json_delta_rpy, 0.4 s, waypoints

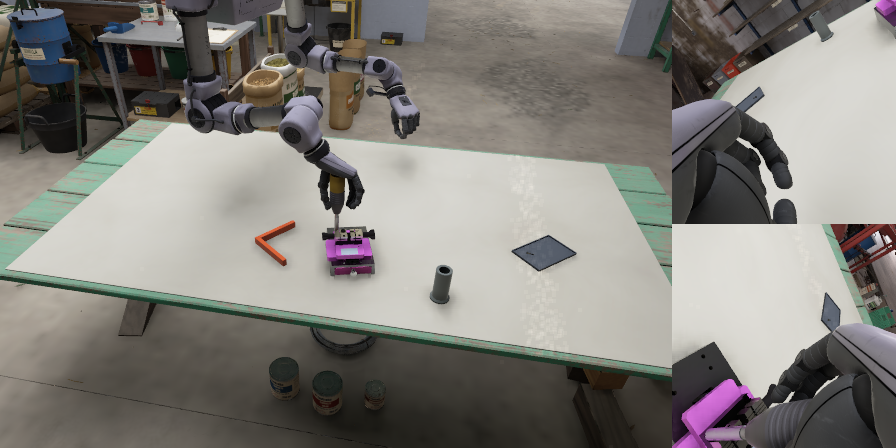R 430 -251 167, 14 -26 -96, 72 69 -8, 42, tips 15 17 124, 23 74 125, 5 74 125, -13 73 122, -34 74 109. L 420 269 123, 13 -11 -98, -75 63 -17, 1, tips 16 -35 108, 22 -58 110, 5 -43 74, -11 -40 66, -27 -38 59. Base. Camera 851 -1183 827, -34 74 -58, 90 43 1

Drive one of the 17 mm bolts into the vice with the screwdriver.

{"right": {"position": {"x": -3.2, "y": -0.6, "z": -0.9}, "rotation": {"roll": -0.9, "pitch": 1.6, "yaw": -0.3}, "grip": 0.40, "thumb": {"thumb_x": 0.0, "thumb_y": 3.2, "thumb_z": 0.0}, "index": {"index_x": 0.3, "index_y": 0.6, "index_z": 0.0}, "middle": {"middle_x": 0.0, "middle_y": 0.6, "middle_z": 0.0}, "ring": {"ring_x": 0.0, "ring_y": -0.3, "ring_z": 0.1}, "little": {"little_x": -0.3, "little_y": 0.3, "little_z": 0.0}}, "left": {"position": {"x": -0.1, "y": 0.3, "z": -0.2}, "rotation": {"roll": -0.1, "pitch": 0.0, "yaw": 0.2}, "grip": 0.00, "thumb": {"thumb_x": 0.0, "thumb_y": 0.2, "thumb_z": 0.0}, "index": {"index_x": -0.1, "index_y": 0.0, "index_z": 0.0}, "middle": {"middle_x": 0.0, "middle_y": 0.0, "middle_z": -0.3}, "ring": {"ring_x": -0.2, "ring_y": 0.2, "ring_z": -1.1}, "little": {"little_x": 0.0, "little_y": 0.0, "little_z": 0.1}}, "base": {"forward": 0.5, "left": 0.1, "turn_left": 0.0}}
